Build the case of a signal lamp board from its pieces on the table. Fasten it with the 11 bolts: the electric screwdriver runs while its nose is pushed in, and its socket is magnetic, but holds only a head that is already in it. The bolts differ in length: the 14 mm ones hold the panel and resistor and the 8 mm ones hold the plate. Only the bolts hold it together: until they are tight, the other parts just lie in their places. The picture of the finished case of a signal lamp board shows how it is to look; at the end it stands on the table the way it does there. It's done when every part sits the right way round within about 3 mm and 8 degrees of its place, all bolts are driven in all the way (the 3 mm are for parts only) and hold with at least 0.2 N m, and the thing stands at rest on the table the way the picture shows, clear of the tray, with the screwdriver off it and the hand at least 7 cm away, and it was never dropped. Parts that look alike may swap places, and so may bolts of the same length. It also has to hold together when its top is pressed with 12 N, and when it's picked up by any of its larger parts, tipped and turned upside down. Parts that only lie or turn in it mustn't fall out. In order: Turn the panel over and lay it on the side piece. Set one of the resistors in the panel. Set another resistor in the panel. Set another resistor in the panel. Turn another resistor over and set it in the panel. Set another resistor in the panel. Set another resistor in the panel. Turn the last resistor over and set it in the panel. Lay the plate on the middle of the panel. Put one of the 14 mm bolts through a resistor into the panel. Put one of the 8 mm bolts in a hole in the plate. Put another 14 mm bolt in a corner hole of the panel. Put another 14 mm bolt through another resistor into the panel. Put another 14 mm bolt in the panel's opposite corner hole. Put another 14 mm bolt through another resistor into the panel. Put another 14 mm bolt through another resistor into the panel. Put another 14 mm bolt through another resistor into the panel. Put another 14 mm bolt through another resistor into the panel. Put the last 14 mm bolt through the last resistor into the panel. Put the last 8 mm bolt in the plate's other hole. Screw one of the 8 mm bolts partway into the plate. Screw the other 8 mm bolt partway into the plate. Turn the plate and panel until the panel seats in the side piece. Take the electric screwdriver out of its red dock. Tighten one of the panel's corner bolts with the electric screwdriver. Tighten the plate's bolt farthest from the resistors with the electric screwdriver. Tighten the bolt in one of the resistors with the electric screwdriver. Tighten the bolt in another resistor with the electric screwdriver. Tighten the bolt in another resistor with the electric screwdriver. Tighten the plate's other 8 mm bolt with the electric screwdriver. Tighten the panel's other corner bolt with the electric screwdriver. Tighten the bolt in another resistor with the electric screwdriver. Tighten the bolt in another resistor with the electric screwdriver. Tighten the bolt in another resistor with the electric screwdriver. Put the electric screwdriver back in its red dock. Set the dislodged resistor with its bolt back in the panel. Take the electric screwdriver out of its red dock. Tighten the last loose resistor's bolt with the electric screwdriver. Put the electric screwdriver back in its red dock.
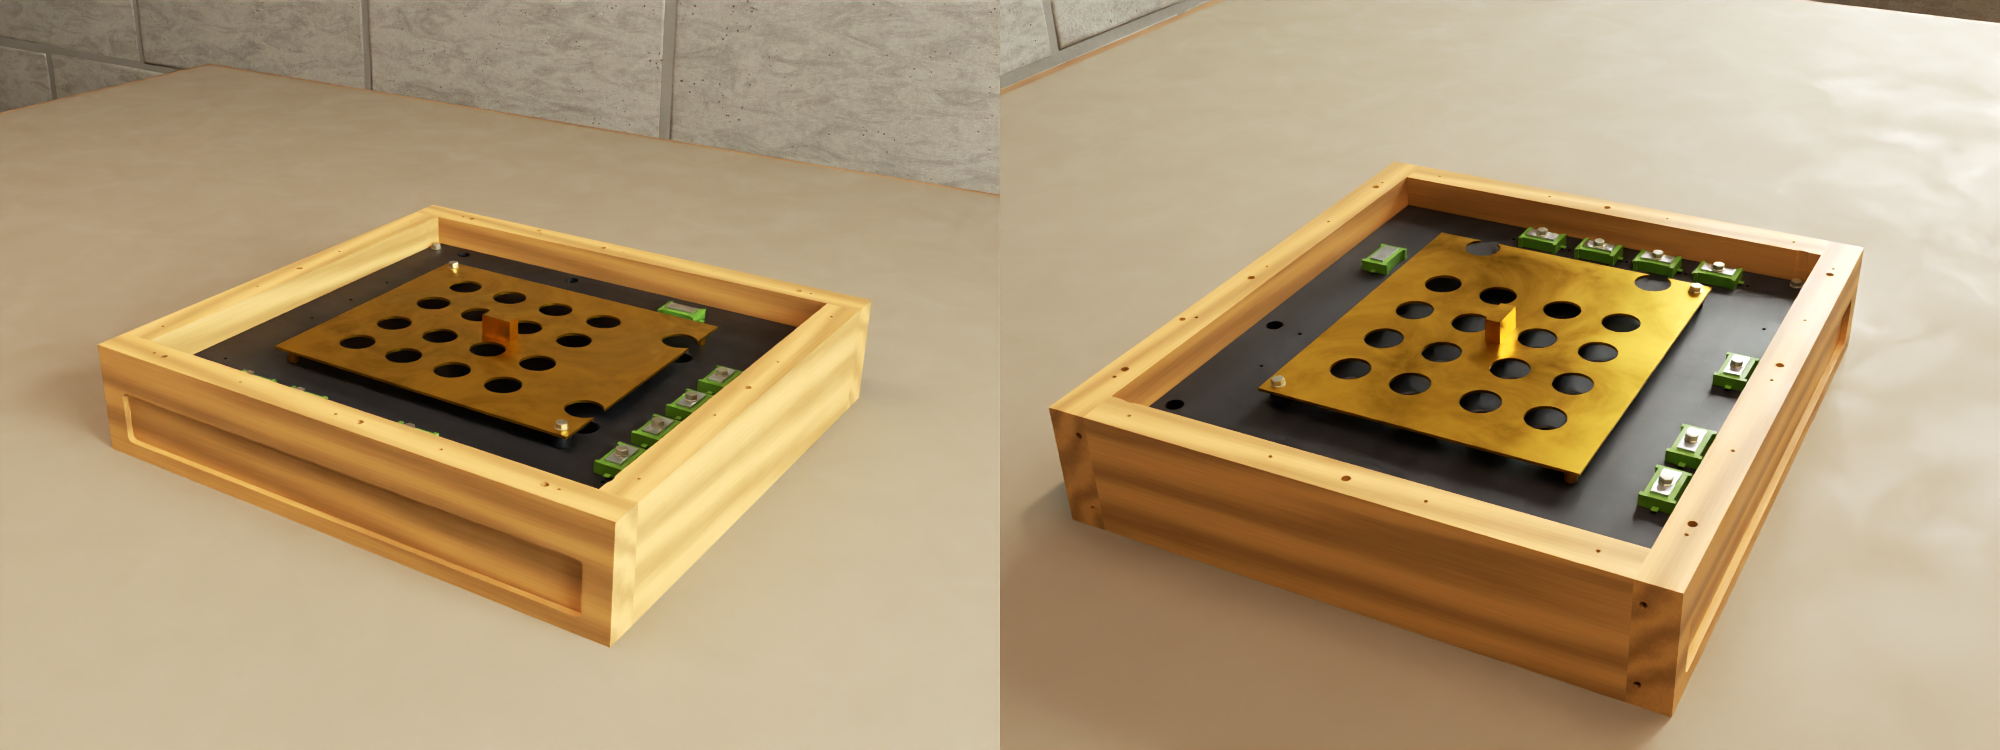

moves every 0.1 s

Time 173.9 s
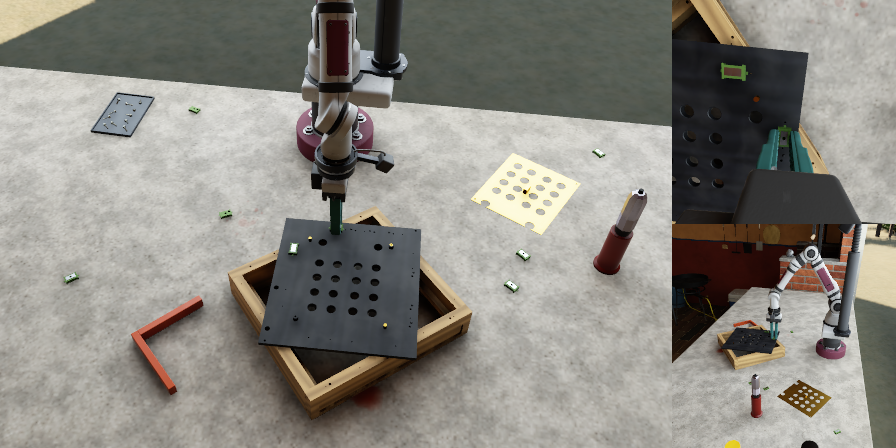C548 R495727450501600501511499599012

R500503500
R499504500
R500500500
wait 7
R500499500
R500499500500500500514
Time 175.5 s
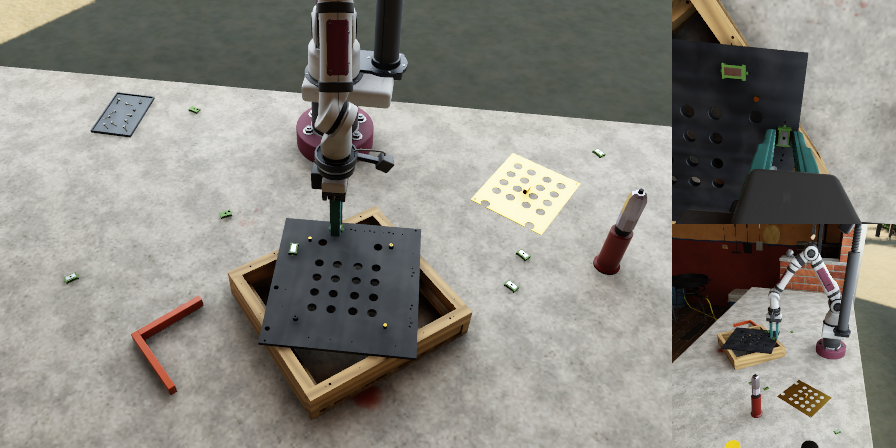C548 R495727450501600500511499599020

R499495500
R499493500
R500493500
R501494501
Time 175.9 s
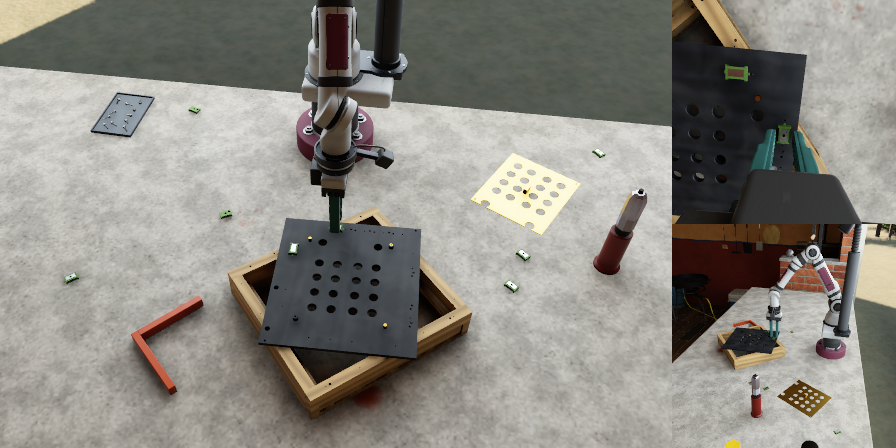C548 R495724450501600500511500599020

hold
R500499500
hold
hold
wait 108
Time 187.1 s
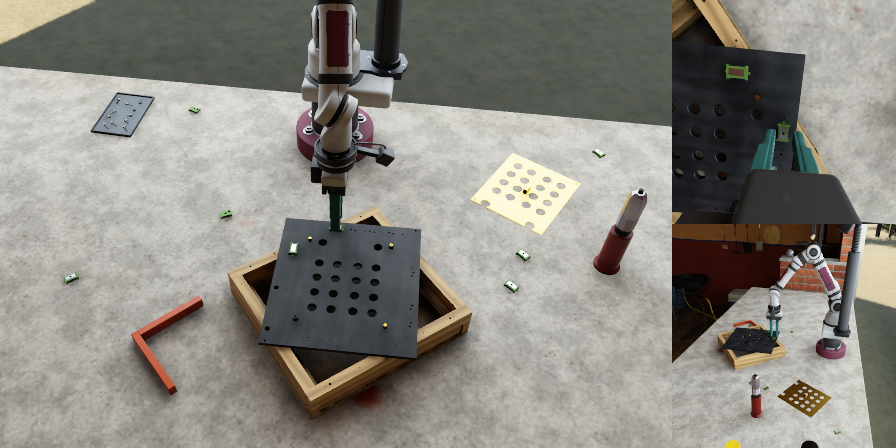C548 R495723450501600500511499599020

R500495500
R500488499
R504482498
R510479497501502500500
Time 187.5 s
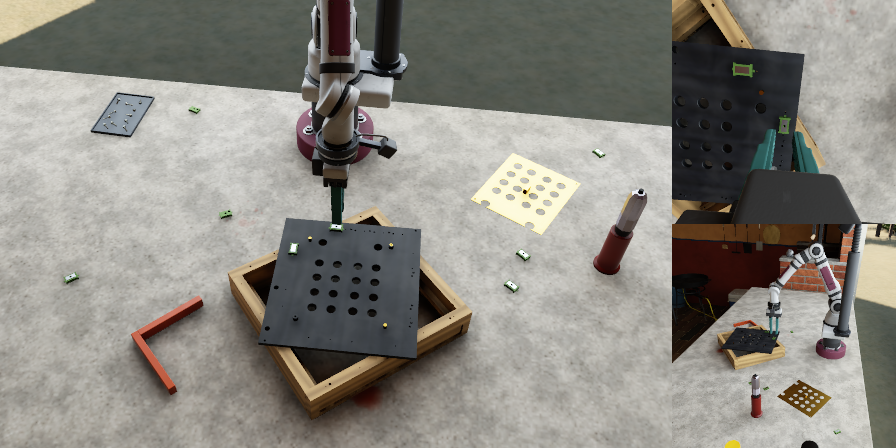C548 R496717449501600500511500599020

R521486493502504500500
R535498488503507501504
R544507485503509501500
R548509484503510501500
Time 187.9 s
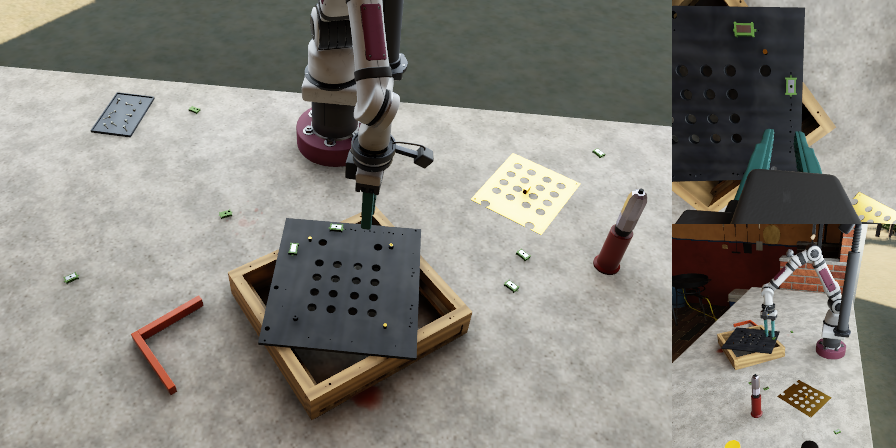C548 R509716445499600504520496598024

R549509484502510501500
R550509483500511501500
R551509484499512500500
R550508486499513500500
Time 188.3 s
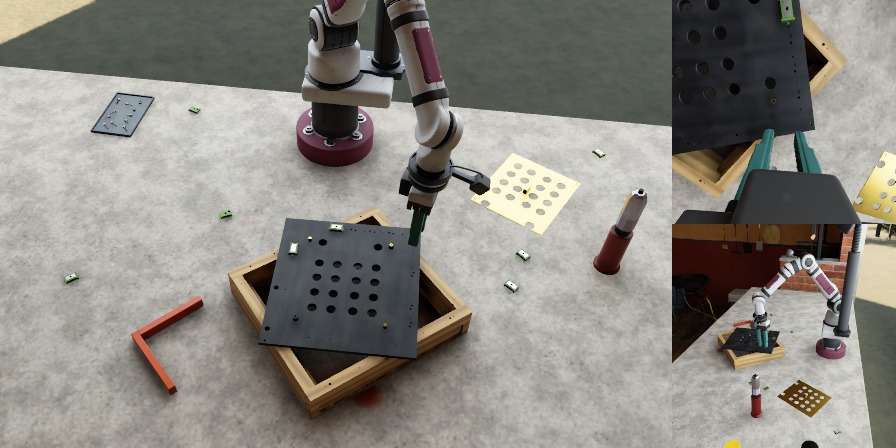C548 R532720438496600507538495593024

R550508486498514500503
R551509486497514499500
R553510488497515499500
R555510490497515498497
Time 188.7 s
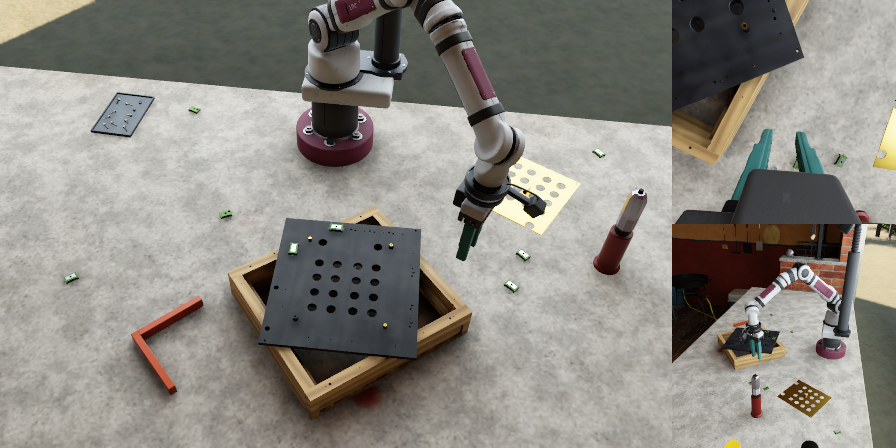C548 R554724433496600505556498582027

R553511491496515498500
R550511491496515497500
R539515493497512497500
R525519496497508497500
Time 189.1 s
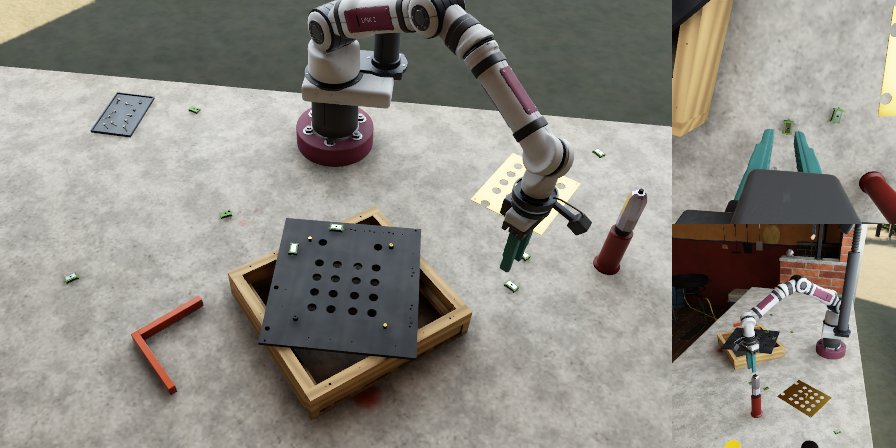C548 R572729430499600502571500571024

R512523498498504498500
R504526498
R501524498
R500518498
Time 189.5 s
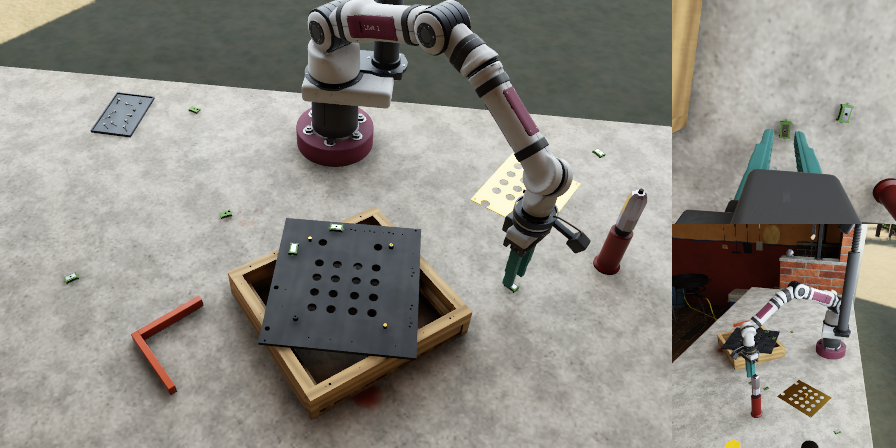C548 R574739430500600501572500569024

R500510499
R500504499
R500501500
hold
hold
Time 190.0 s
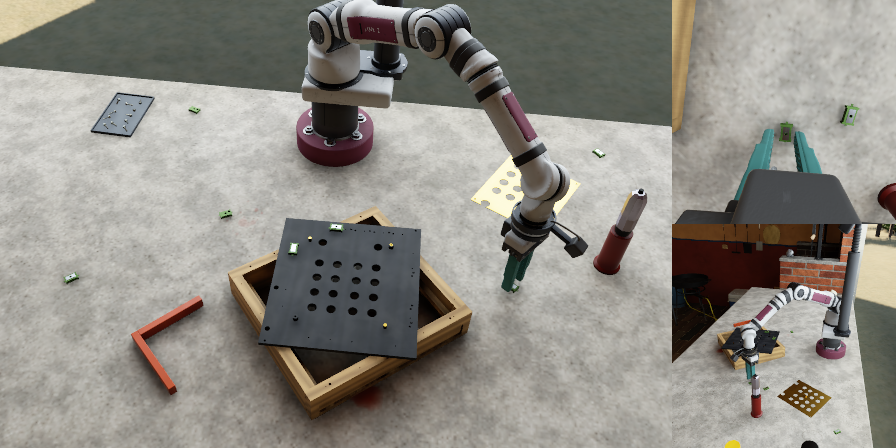C548 R574741430500600501572500569024

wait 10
R500501500
R500503500500500500503
R501504501
R501505501
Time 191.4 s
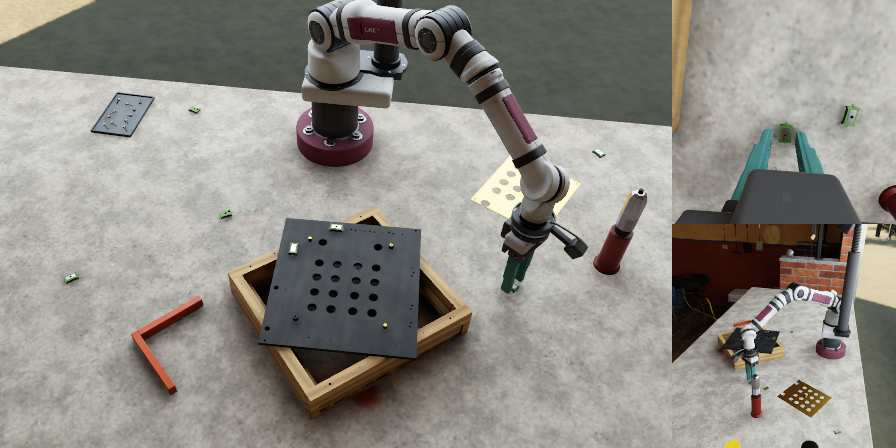C548 R574742430500600501572500569027

R501505501500499500495
R500505501
R500504501
R500503500
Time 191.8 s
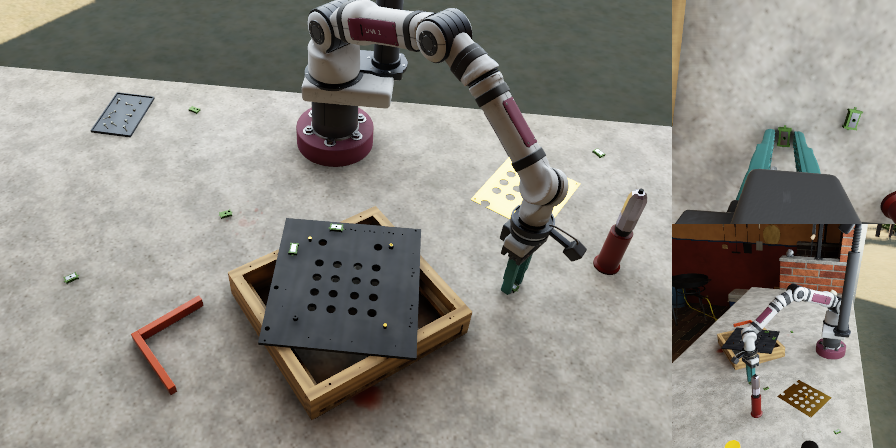C548 R575744430500600501572500570022

R500503500
R500503500
R500503500
R500500500
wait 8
R501499500500500500478
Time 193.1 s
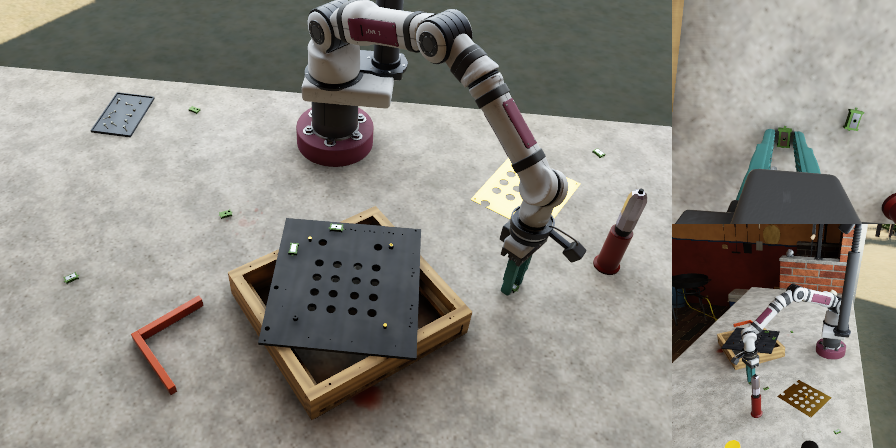C548 R575744430500600501572500570022

hold
R500499500
hold
hold
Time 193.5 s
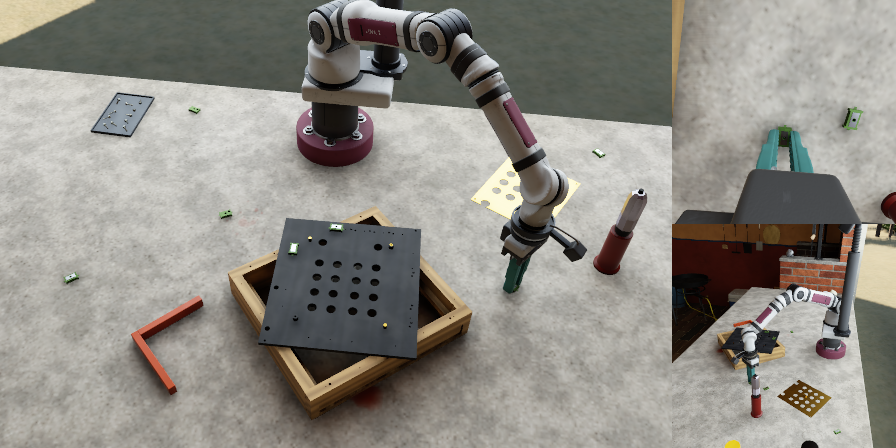C548 R575744430500600500572500570012

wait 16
R500495500
R500489500
R499481499499499500500
R497474499499498502500
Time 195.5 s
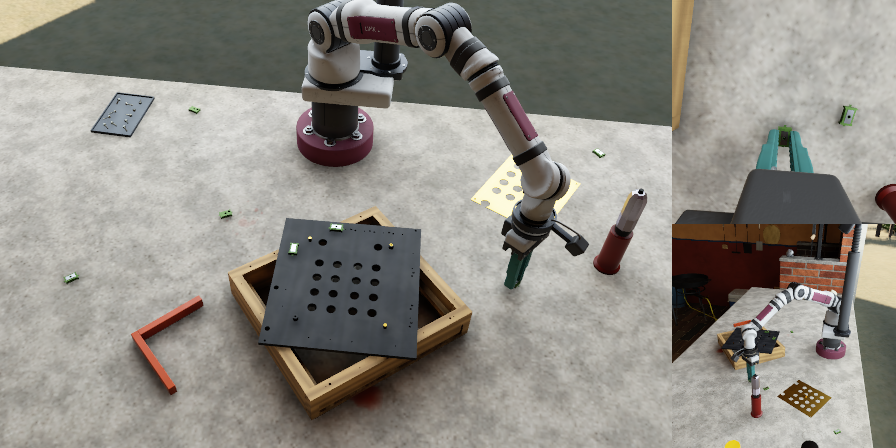C548 R575741430500600500572500570012

R492472498497493506500
R488473496495488511500
R484474493493484515500
R481476492492482518500
